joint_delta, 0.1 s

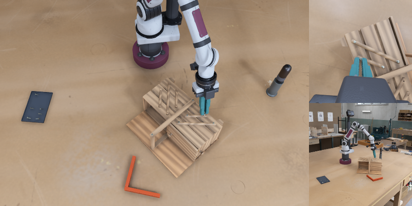R joints -23 23 111 -17 36 9, 406 151 151, 27 4 -96, 17 -98 0, 6. Camera 879 -82 1090, -49 5 -87, 13 99 -1

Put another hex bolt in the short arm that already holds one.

R500503502502495501498
